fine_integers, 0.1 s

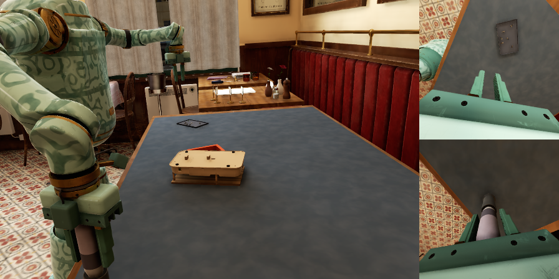R 282 -719 134, 0 1 -100, 94 -34 0, 46. L 380 408 261, 0 0 -100, 94 34 1, 22. Base. Camera 474 -1170 465, 2 95 -31, 100 -4 -6
28151,-71876,13422,-25713,-17982,-53,4562,37961,40837,26096,18024,25710,81,2172,0,0,0

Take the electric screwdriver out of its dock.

28143,-71891,13407,-25717,-17980,-52,4562,37970,40829,26085,18022,25708,81,2172,6,18,-1
